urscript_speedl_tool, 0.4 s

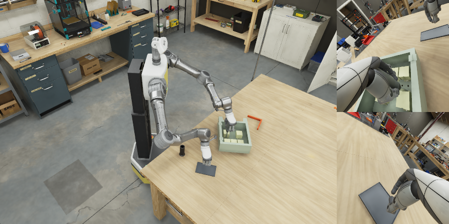R 266 1471 1038, 0 100 0, 9 0 -100, 0, tips 18 39 122, 19 63 124, 7 47 80, -11 44 71. L 470 1431 1344, -2 100 8, -44 -8 90, 21, tips 15 -31 133, 27 -67 134, 8 -69 133, -11 -46 60. Base. Camera 1554, -1 68 74, 100 1 0

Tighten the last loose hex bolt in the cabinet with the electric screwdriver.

speedl(in_tool([0.000, 0.000, 0.000, 0.00, 0.00, 0.00]), a=5) # right
rq_move(255) # right
set_thumb([0.000, 0.000, 0.000]) # right
set_index([0.000, 0.000, 0.000]) # right
set_middle([0.000, 0.000, 0.000]) # right
set_ring([0.000, 0.000, 0.000]) # right
speedl(in_tool([-0.001, -0.001, 0.005, 0.00, 0.00, 0.00]), a=5) # left
rq_move(241) # left
set_thumb([0.003, 0.000, 0.000]) # left
set_index([0.000, 0.000, 0.000]) # left
set_middle([0.000, 0.000, 0.000]) # left
set_ring([0.000, 0.000, 0.000]) # left
set_base([0.000, 0.000, 0.000])
